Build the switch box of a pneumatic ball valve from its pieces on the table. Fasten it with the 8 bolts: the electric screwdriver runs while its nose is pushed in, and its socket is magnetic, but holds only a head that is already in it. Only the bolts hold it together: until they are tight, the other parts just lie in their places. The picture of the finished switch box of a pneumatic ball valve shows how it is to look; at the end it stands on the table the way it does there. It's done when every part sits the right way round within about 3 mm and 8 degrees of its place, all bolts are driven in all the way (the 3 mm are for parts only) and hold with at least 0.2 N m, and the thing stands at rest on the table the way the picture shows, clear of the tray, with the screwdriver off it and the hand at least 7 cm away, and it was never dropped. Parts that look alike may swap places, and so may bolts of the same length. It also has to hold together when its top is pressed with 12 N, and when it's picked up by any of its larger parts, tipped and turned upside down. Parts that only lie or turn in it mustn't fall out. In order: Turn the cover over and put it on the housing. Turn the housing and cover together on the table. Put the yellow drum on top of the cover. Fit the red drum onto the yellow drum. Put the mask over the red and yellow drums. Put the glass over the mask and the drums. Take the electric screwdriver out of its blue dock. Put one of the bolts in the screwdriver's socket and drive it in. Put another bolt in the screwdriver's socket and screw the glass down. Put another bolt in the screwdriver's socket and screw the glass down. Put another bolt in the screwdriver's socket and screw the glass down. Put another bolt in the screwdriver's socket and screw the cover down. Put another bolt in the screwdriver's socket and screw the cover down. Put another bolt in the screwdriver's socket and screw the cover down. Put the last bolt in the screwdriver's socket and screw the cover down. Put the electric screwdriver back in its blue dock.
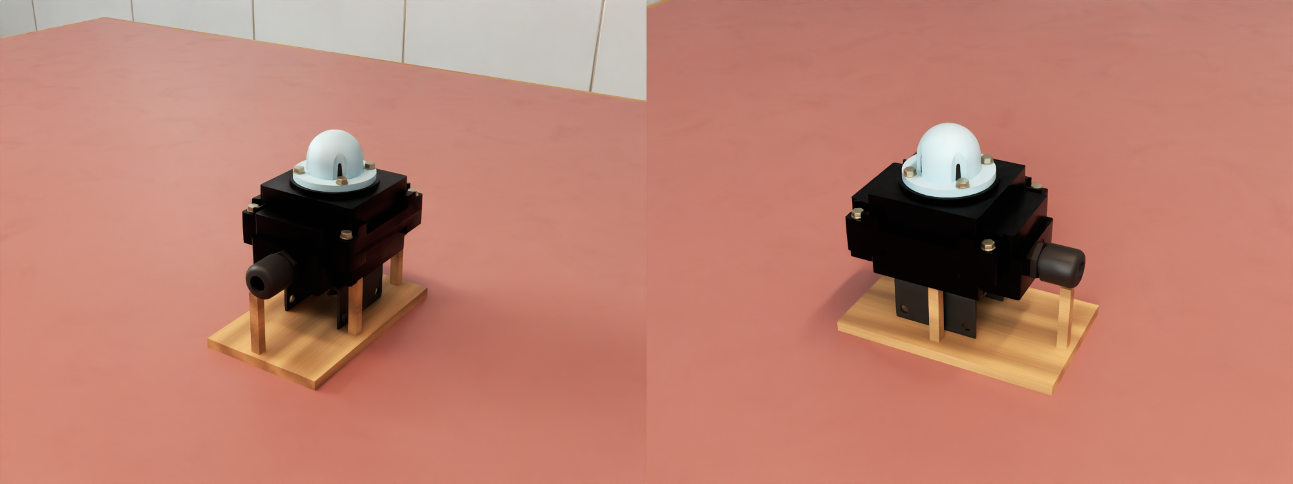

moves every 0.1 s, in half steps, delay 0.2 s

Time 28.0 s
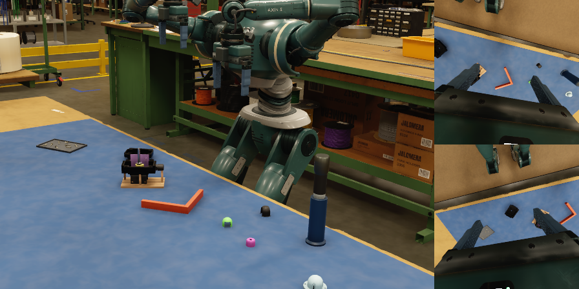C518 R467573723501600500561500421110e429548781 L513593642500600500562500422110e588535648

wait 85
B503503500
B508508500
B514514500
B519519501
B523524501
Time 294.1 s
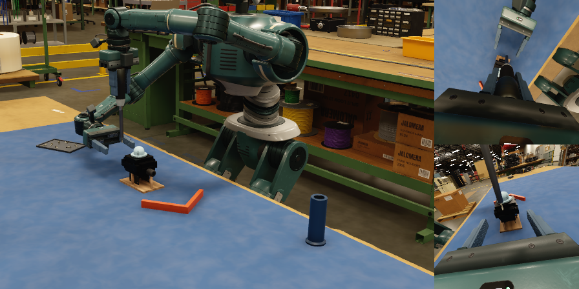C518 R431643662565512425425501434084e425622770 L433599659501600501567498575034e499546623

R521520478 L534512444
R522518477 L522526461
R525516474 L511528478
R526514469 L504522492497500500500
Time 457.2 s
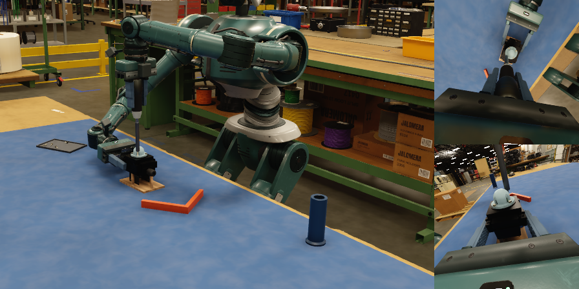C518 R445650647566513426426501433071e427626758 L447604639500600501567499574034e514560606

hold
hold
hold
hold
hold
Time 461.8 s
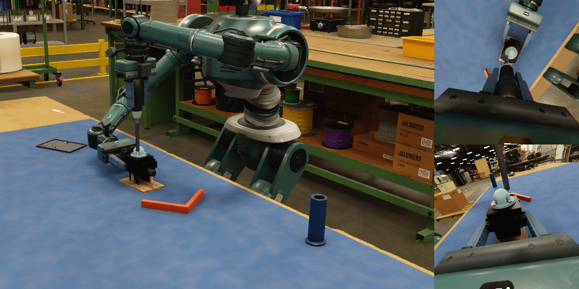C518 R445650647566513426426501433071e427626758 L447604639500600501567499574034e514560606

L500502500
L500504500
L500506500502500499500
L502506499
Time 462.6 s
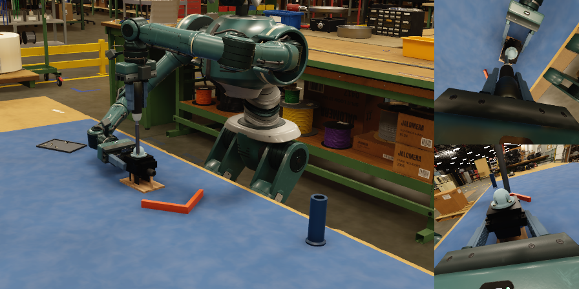C518 R445650647566513426426501433071e427626758 L447606639500600501567499574034e515561606

hold
hold
L500502500
L500508500
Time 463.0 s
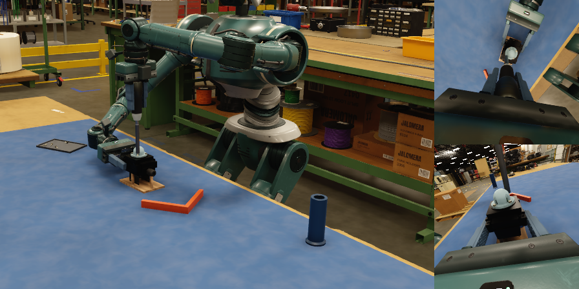C518 R445650647566513426426501433071e427626758 L447606639500600501567499574034e515561606

L501512502
L501514502
hold
L500510500
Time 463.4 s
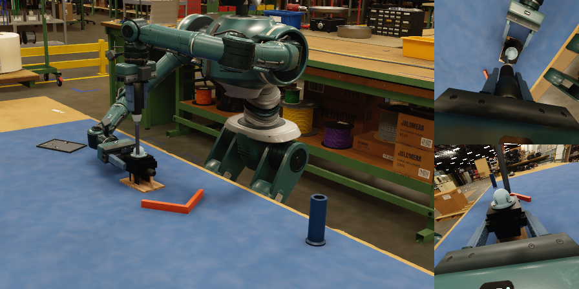C518 R445650647566513426426501433071e427626758 L447607639500600501567499574034e515562606

L500510500
L500512500
hold
hold
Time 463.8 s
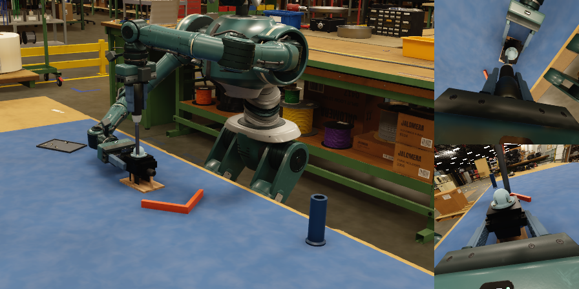C518 R445650647566513426426501433071e427626758 L447607639501600501567499574034e514562606

hold
L501512502
hold
hold
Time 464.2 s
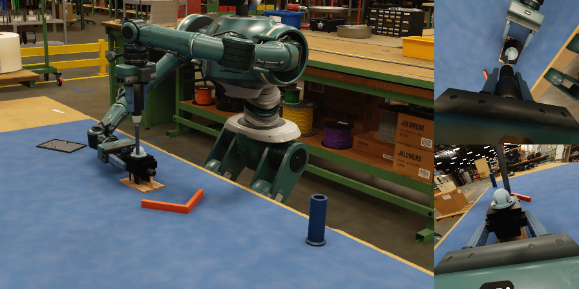C518 R445650647566513426426501433071e427626758 L447607639501600501567499574034e514562606

L500512500
hold
hold
L501512502
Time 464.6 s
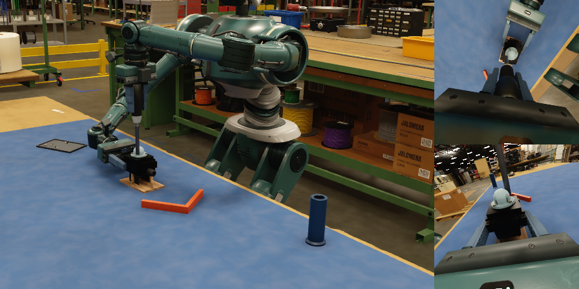C518 R445650647566513426426501433071e427626758 L447608639501600501567499574034e514562606

hold
L500512500
hold
L500512500
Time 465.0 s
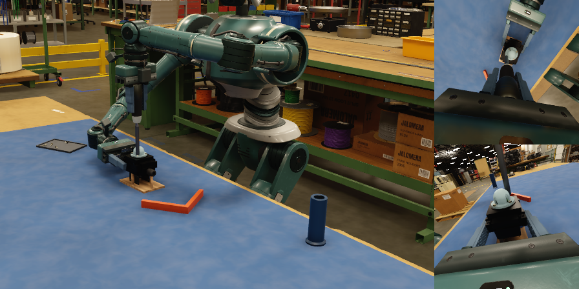C518 R445650647566513426426501433071e427626758 L447608639501600501567499574034e514562606

hold
L501512502
hold
hold
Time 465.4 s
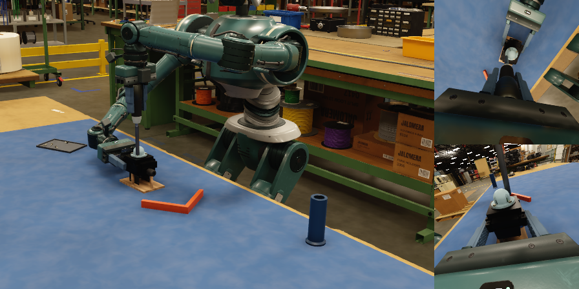C518 R445650647566513426426501433071e427626758 L447608639501600501567499574034e514562606

L502512499
hold
L500514500
hold
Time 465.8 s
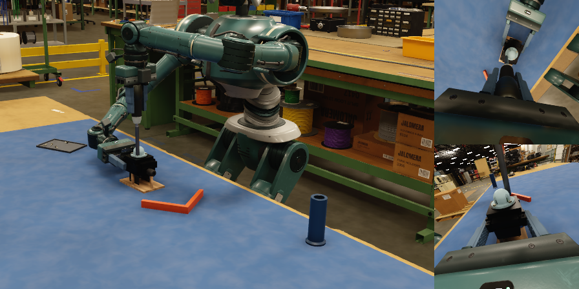C518 R445650647566513426426501433071e427626758 L447608639500600501567499574034e514562606

L501512502
hold
hold
L500512500
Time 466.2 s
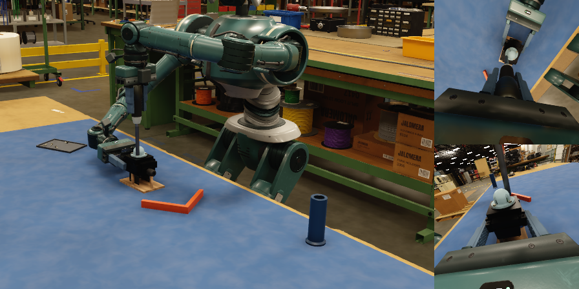C518 R445650647566513426426501433071e427626758 L447608639501600501567499574034e514562606

hold
L500514500
hold
hold
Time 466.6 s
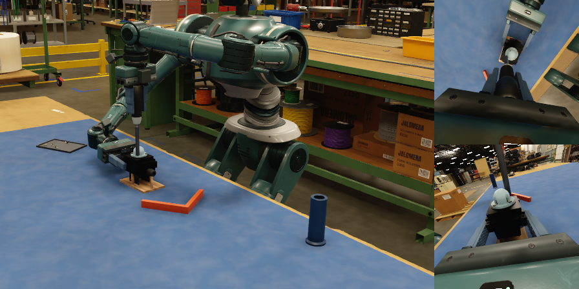C518 R445650647566513426426501433071e427626758 L447609639501600501567499574034e514562606

hold
hold
hold
hold
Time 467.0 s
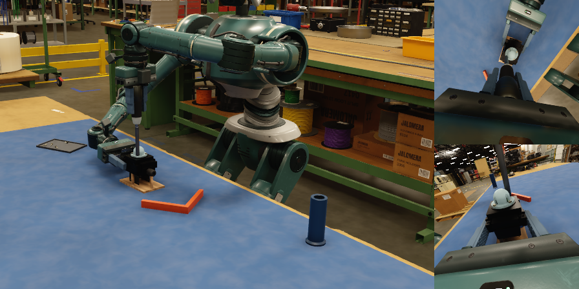C518 R445650647566513426426501433071e427626758 L447609639501600501567499574034e514563606

hold
hold
hold
L501512502
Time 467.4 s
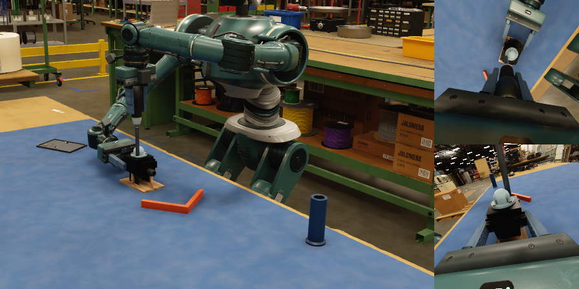C518 R445650647566513426426501433071e427626758 L447609639501600501567499574034e514563606

hold
hold
L500514500
hold
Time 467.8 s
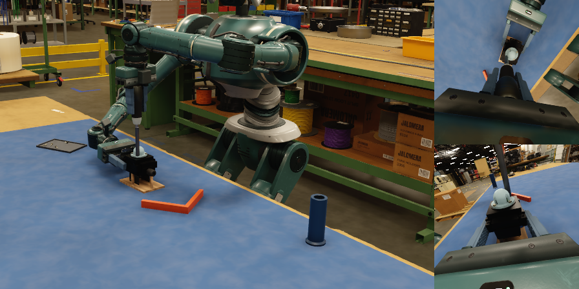C518 R445650647566513426425501433071e427626758 L447609639501600501567499575034e514563606

hold
hold
Le493562498
hold
hold
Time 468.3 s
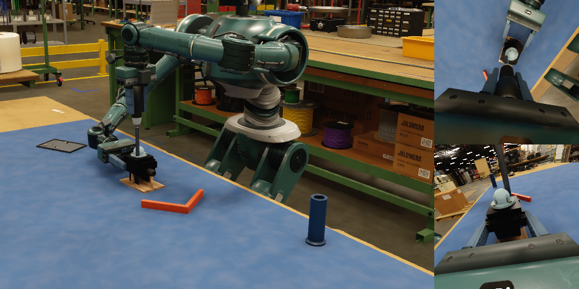C518 R445650647566513426425501433071e427626758 L447609639501600501567499574034e514563606

hold
hold
hold
hold
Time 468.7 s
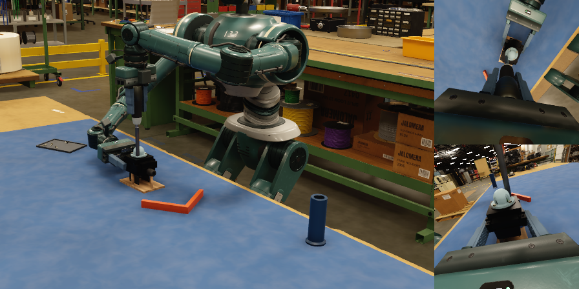C518 R445650647566513426425501433071e427625758 L447609639501600501567499574034e513569606

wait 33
L500512500
L500510500
L500504500
L501492502
L503480500e503478500
L501468502e503462500
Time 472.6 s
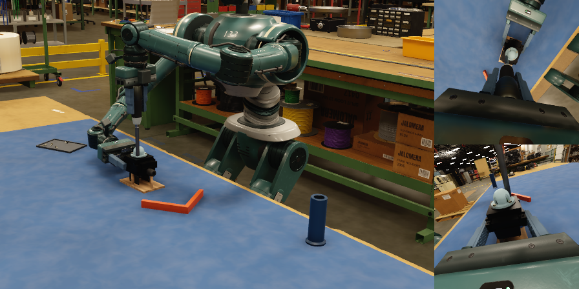C518 R445650647566513426425501433071e427625758 L447609639501600501567499574034e513569606

R497500500500500500514 L498452501
R498500501500500500512 L498458501e498466504
L500476500
L500486500
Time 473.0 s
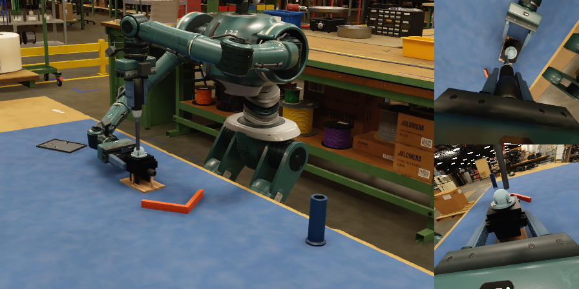C518 R445650647567513426426501433077e428624758 L447602639501600501567499574034e513563606

hold
R498500501
R494500505
R485498517
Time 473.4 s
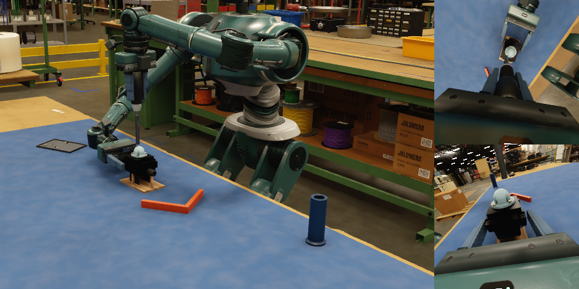C518 R445650647567513426426501433083e428625758 L447599639501600501567498574034e513561607

R476496530
R464494542504500499500
R455494549512502496500
R449494555528502487500 L500498500
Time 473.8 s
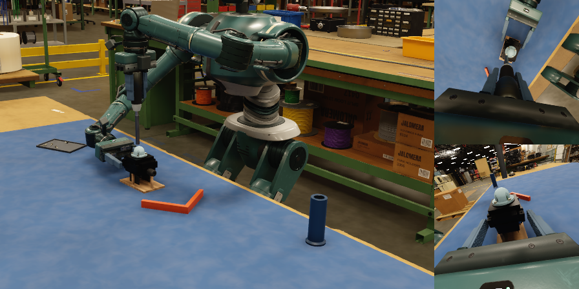C518 R442650650567513427426501433083e427624761 L447599639501600501567499574034e513561607

R448494553546504481460
R443496554562508475460
R442502555573514472460
R440500559575520472460
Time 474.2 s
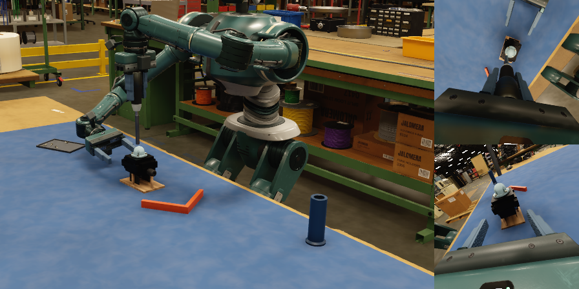C518 R432648661567522429425520436081e421617768 L447599639501600501567499574034e513561607

R440498562577526474460
R443498560576532477460
R442500555576538479467
R437500556574544481500
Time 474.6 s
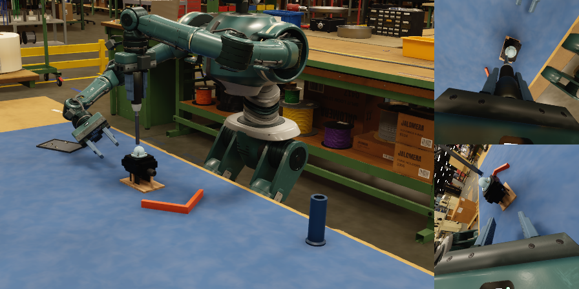C518 R420648674564545438427561470045e414604774 L447599639501600501567499574034e513561607

R439498558571550483500
R437502559570556487500
R437506559568562488500
R434508559565568491500
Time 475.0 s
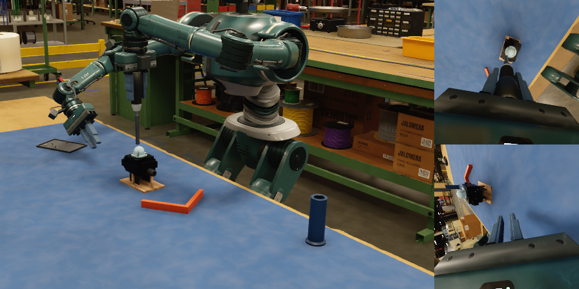C518 R407648686554567450437572529012e410592778 L447599639501600501567499574034e513561607

R432506558563572495500
R431504558558576499500
R432502558555580501500
R433504560549584504500e497466505
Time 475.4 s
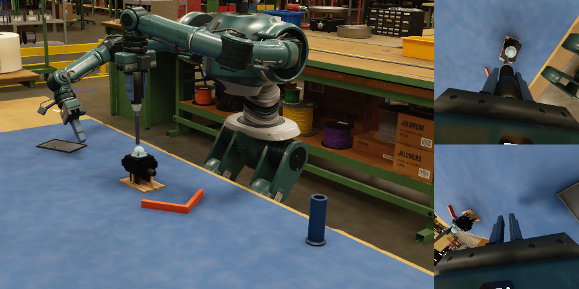C518 R393649698538585464470548582012e409583780 L447599639501600501567499574034e513561607

R433508560546588509500 Le503492500
R439514558541590513500
R443518554537590514500
R453530544530580514500
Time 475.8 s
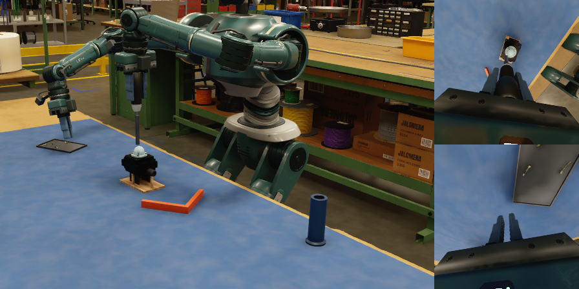C518 R379650711519596481525514596012e408577782 L447599639501600501567499574034e513561607

R466538531523564515500
R481536521513542510500
R492524509507520505500
R497510503503508503500
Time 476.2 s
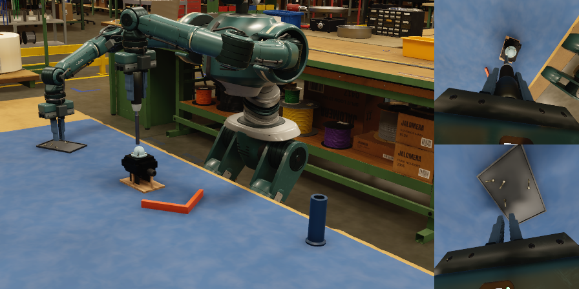C518 R369656720502600497574500568012e408576780 L447599639501600501567499574034e513560607

hold
hold
hold
hold
